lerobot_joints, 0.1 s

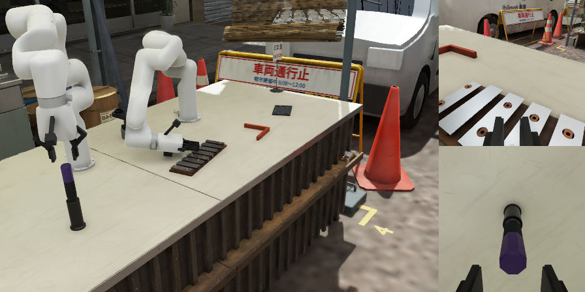R joints 19 -6 -52 116 -5 68 12, 435 -587 257, 0 0 -100, -68 -73 0, 54. L joints 72 47 1 106 -60 92 156, 383 13 45, 69 69 -21, 71 -71 0, 15. Camera 1492 -1143 757, -58 70 -41, 78 63 -3
{"right_j1.pos": 19.0, "right_j2.pos": -6.2, "right_j3.pos": -51.5, "right_j4.pos": 116.3, "right_j5.pos": -5.0, "right_j6.pos": 67.7, "right_j7.pos": 12.4, "right_grip.pos": 60, "left_j1.pos": 71.8, "left_j2.pos": 46.6, "left_j3.pos": 1.2, "left_j4.pos": 105.5, "left_j5.pos": -60.3, "left_j6.pos": 92.4, "left_j7.pos": 155.8, "left_grip.pos": 16}

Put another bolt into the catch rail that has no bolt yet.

{"right_j1.pos": 19.0, "right_j2.pos": -6.2, "right_j3.pos": -51.5, "right_j4.pos": 116.3, "right_j5.pos": -5.0, "right_j6.pos": 67.7, "right_j7.pos": 12.4, "right_grip.pos": 60, "left_j1.pos": 71.8, "left_j2.pos": 46.6, "left_j3.pos": 1.2, "left_j4.pos": 105.5, "left_j5.pos": -60.3, "left_j6.pos": 92.4, "left_j7.pos": 155.9, "left_grip.pos": 24}
